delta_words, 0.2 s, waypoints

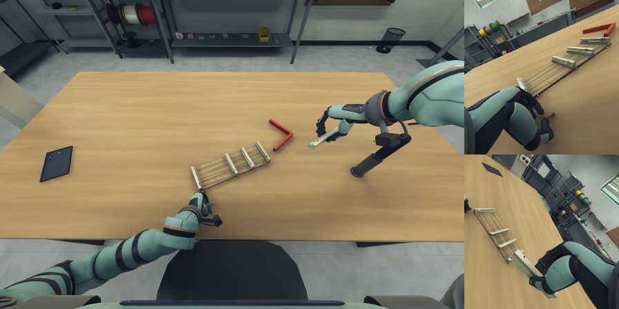R 245 326 277, 0 100 0, -57 0 82, 8, tips 13 27 104, 18 49 104, 3 47 105. L -82 570 165, 34 94 8, 34 -5 -94, 3, tips 15 -28 90, 16 -51 91, 5 -37 62. Base. Head 0 48. Camera 578, 0 83 55, 100 0 0

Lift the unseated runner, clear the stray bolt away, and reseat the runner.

R right 0 close 8t501510497i500493497m501497499 L left 11 up 13 near 5 tipaway 0 close 1t500500500i500500500m500500499 B500500500
